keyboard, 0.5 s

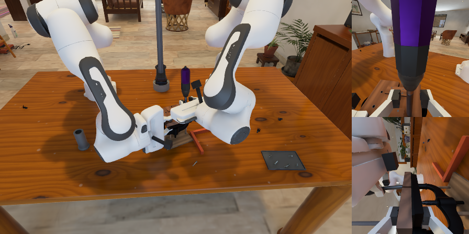R -20 537 621, 82 1 58, -1 100 0, 34. L 49 462 673, -52 14 84, 85 -2 52, 30. Camera 669, 1 63 78, 100 -1 0

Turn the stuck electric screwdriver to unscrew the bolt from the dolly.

R> x34 L> a1 e4 x30
